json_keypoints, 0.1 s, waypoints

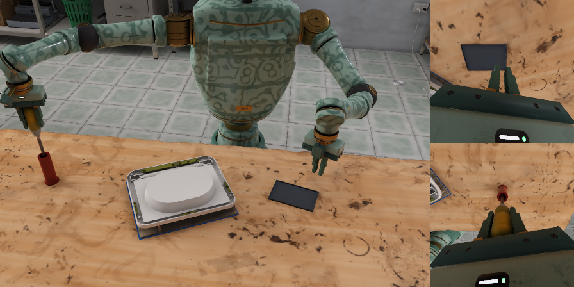R 407 -685 240, -1 0 -100, 9 -100 0, 33. L 532 189 122, 0 0 -100, 64 77 0, 11. Base. Camera 1461 -178 937, -80 4 -60, 5 100 0
{"right": {"points": [407.5, -685.3, 359.8, 404.3, -658.9, 239.8, 408.9, -711.7, 239.7]}, "left": {"points": [531.3, 189.5, 242.5, 541.6, 200.9, 122.5, 521.9, 177.2, 122.5]}, "base": [0.0, 0.0, 0.000]}

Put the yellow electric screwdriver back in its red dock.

{"right": {"points": [407.9, -685.4, 288.8, 406.5, -674.5, 168.9, 408.3, -694.4, 168.7]}, "left": {"points": [530.1, 189.7, 242.0, 540.6, 200.6, 122.0, 521.0, 176.9, 122.0]}, "base": [0.0, 0.0, -0.001]}
